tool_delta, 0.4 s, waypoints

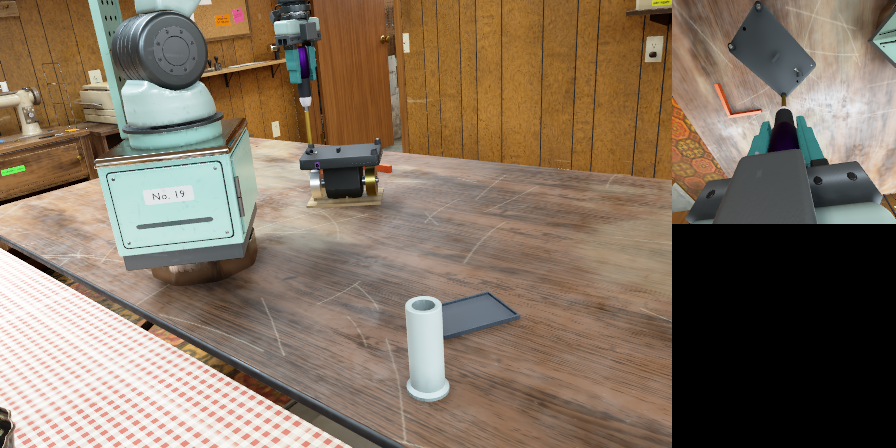R -88 127 1321, 0 100 0, -70 0 -71, 35. Camera 408, -4 35 94, 99 10 0

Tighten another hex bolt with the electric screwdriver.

R500501502500500500465
